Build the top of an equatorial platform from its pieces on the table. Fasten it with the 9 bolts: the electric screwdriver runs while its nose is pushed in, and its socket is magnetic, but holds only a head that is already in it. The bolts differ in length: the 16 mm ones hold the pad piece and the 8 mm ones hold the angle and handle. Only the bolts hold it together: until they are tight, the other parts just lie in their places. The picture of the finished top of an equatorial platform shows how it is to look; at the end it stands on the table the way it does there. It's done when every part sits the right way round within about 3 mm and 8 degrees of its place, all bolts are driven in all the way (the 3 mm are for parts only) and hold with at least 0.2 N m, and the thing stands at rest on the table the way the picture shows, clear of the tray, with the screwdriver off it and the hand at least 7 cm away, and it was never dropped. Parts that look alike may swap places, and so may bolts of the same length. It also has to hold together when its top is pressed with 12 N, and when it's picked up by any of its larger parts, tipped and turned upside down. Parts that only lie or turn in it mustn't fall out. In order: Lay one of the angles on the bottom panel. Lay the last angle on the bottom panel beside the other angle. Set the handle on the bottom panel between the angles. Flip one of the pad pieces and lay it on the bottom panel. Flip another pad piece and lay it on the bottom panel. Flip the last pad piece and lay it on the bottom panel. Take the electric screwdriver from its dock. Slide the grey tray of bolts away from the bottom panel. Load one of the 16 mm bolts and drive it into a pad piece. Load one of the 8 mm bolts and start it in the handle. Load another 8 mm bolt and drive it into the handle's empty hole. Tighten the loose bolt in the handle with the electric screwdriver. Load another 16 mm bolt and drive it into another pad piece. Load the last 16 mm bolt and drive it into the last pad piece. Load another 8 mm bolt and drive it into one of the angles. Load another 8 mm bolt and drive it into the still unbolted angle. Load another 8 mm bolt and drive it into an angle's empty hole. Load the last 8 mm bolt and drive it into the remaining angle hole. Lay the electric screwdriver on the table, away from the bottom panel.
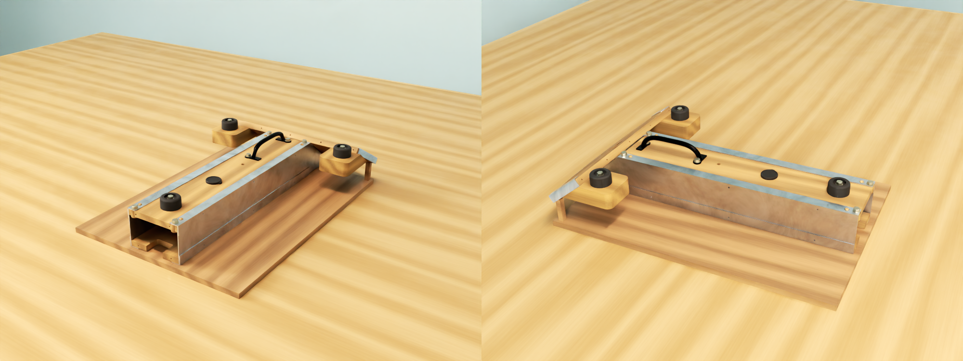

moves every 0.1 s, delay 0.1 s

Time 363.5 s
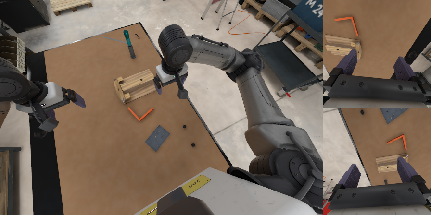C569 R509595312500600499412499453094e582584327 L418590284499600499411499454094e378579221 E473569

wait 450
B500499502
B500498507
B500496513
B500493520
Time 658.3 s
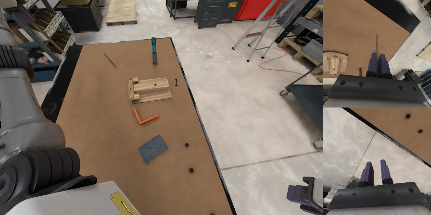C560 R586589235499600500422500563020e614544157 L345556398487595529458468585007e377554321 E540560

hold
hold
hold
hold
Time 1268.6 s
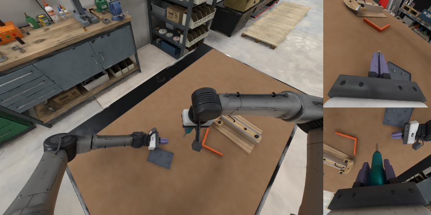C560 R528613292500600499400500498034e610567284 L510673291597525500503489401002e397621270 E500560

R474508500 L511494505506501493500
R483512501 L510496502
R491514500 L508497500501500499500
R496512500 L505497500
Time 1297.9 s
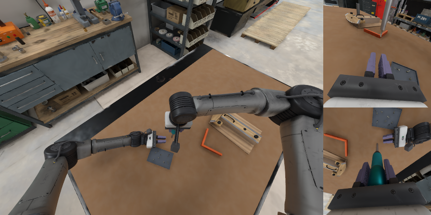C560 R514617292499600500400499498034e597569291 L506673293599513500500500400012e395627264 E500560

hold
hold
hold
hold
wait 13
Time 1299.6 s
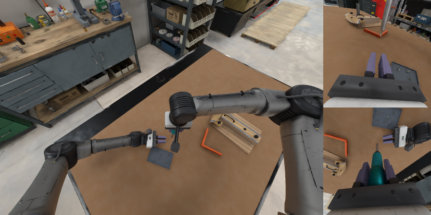C560 R514617292499600500400499498034e597569291 L506673293599513500500500400012e395627264 E500560

hold
hold
hold
hold
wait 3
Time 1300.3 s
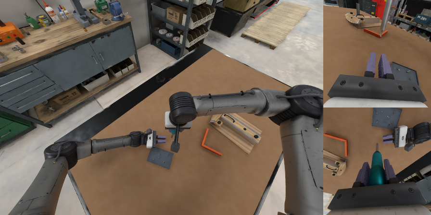C560 R514617292499600500400499498034e597569291 L506673293599513500500500400012e395627264 E500560

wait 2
R503499500 L501499501499499501500
R507499501 L503499503498498502505
R514499501 L505500505495495504500
R521499501 L508499507493492507500
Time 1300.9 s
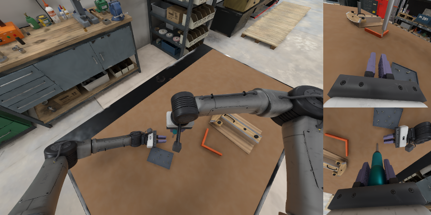C560 R517617293499600500400499498034e598569290 L507673294599515502502497400012e396626264 E500560

R531500501 L509499508490489510500
R540500502e538498477 L510499508488487513500
R544500501 L508500505486486516497e505486515
R544502500e539499470 L505500503484485518500e506485520
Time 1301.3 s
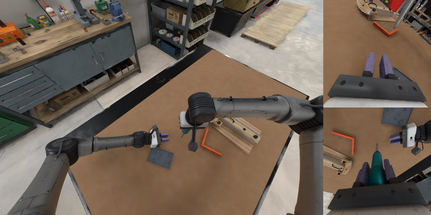C560 R532618293499600501400499497034e611571284 L511673296593533516522483404017e398624266 E500560

R545502499 L500502496483486520500
R547499500 L497499492484486521507
R549501501 L491504486485488523500
R549501502 L486505480485490525500
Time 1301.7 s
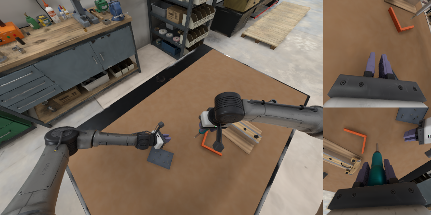C560 R552618293499600500400499498034e628570269 L510673295574563521548471417014e400615276 E500560

R546502502 L480506476485491527500
R543502501 L475506474486492528500
R543501501 L471507472488494528500
R545500502 L468509470489496528500
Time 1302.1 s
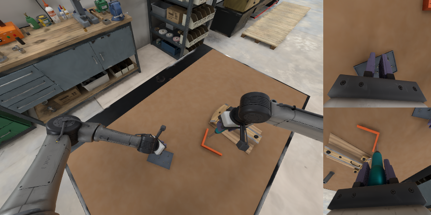C560 R572619294499600500400499498034e641571252 L501675284541591512569478431014e406605284 E500560

R547500502e516497465 L470510474491498525500
R545500502 L476511481493499520500
R546500501 L484511488496499515500
R548500500 L489512492497499510500
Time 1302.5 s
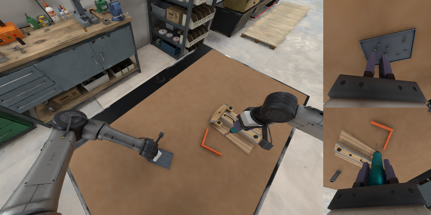C560 R592620295499600500400499498034e648571236 L489680274508600501576495435014e412602288 E500560

R547499502 L494510496498500505500
R543500504 L498507500
R543501505 L500504502
R545501505
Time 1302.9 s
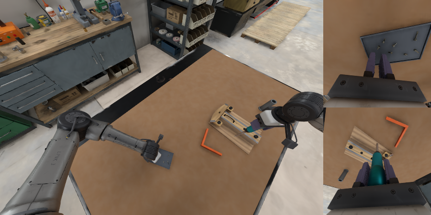C560 R612620296499600500400499498034e651571224 L487684272501600499576499435014e415603288 E500560

R547500503
R547500500
R545501500
R542502501
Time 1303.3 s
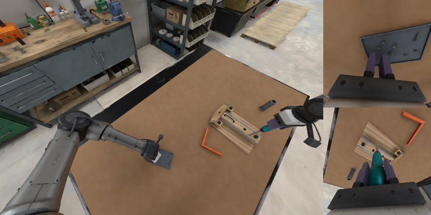C560 R633621297499600500400499498034e652571217 L487684272501600499576499435014e415604288 E500560

R537505503
R532509503
R523510501
R513509500
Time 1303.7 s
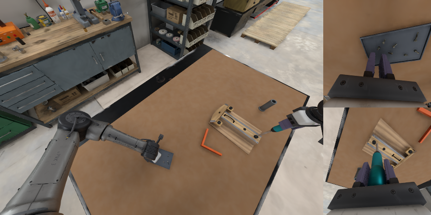C560 R649624298500600500400500498034e652571215 L487684272501600499576499435014e415604288 E500560

R505508500
R501506501
R499503501
hold
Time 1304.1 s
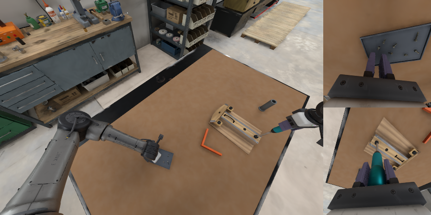C560 R651628298500600500400500498034e652572216 L487684272501600499576499435014e415604288 E500560

hold
hold
hold
hold
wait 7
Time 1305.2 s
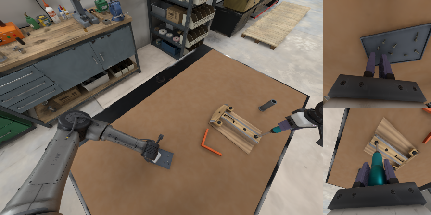C560 R650628298500600500400500498034e652572216 L487684272501600499576499435014e415604288 E500560

hold
hold
hold
hold
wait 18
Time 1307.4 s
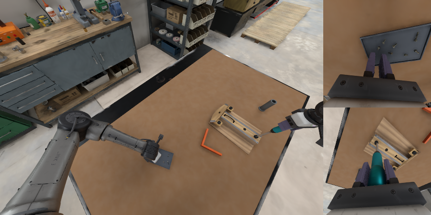C560 R650628298500600500400500498034e652572216 L487684272501600499576499435014e415604288 E500560

hold
hold
hold
hold
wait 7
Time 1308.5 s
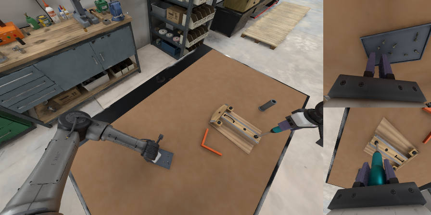C560 R650628298500600500400500498034e652572216 L487684272501600499576499435014e415604288 E500560

hold
hold
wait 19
R501499500
R502500500
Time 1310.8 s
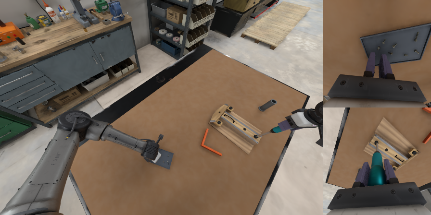C560 R650628298500600500400500498034e652572216 L487684272501600499576499435014e415604288 E500560

R503502501
R503503502
R502503502
R502503502
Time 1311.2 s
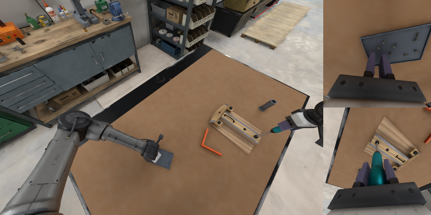C560 R652629298500600500400500498034e652572216 L487684272501600499576499435014e415604288 E500560

R501502501
R500501500
R500501500
R501501500
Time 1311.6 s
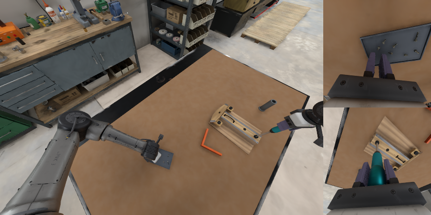C560 R652630299500600500400500498034e652572217 L487684272501600499576499435014e415604288 E500560

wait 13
R500499500
hold
R499499499
hold
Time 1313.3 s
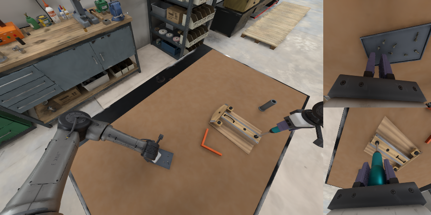C560 R652631299500600500400500498034e652572217 L487684272501600499576499435014e415604288 E500560

hold
R500502500
R500504500
R500505500
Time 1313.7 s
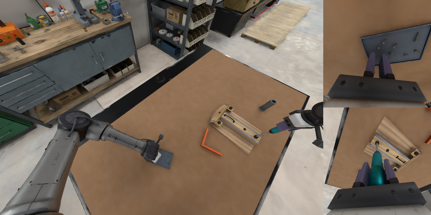C560 R651632298500600500400500498034e652572217 L487684272501600499576499435014e415604288 E500560

R500505501
R500507500
R500507499500500500500 L499500500
R499506498
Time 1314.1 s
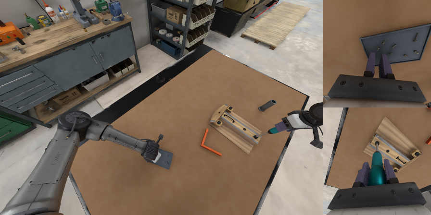C560 R652633298500600500400500498034e652573217 L487684273501600499576499435014e415604288 E500560

hold
hold
hold
hold
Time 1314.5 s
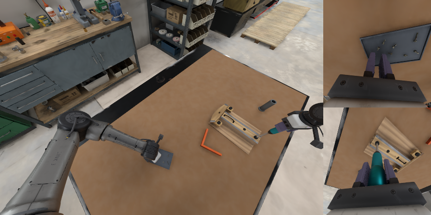C560 R651633298500600500400500498034e652573217 L487684273501600499576499435014e415604288 E500560

hold
hold
hold
hold
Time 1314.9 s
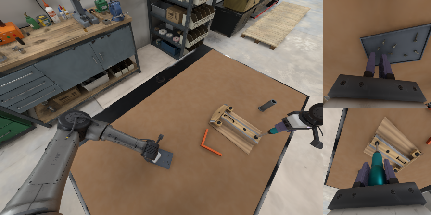C560 R652633298500600500400500498034e652573217 L487684273501600499576499435014e415604288 E500560

hold
hold
hold
hold
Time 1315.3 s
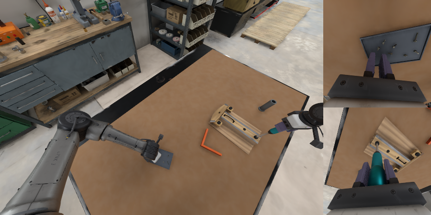C560 R651633298500600500400500498034e652573217 L487684273501600499576499435014e415604288 E500560

hold
hold
hold
hold
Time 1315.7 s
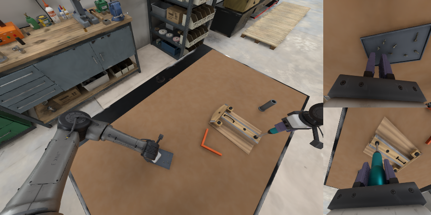C560 R651633298499600501400499498034e652573217 L487684273501600499576499435014e415604288 E500560

hold
hold
hold
hold
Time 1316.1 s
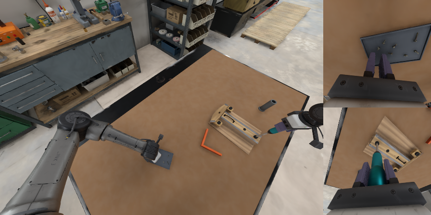C560 R651633298500600501400500498034e652573217 L487684273501600499576499435014e415604288 E500560

hold
hold
hold
R499503499
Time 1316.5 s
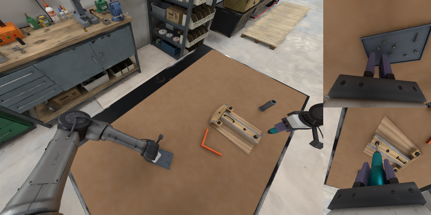C560 R651633298500600501400500498034e652573217 L487684273501600499576499435014e415604288 E500560

hold
R499503499
R499503499
hold
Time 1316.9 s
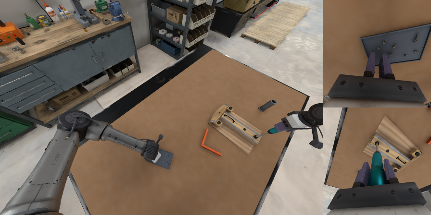C560 R651633298500600501400500498034e652573217 L487684273501600499576499435014e415604288 E500560

hold
hold
hold
hold
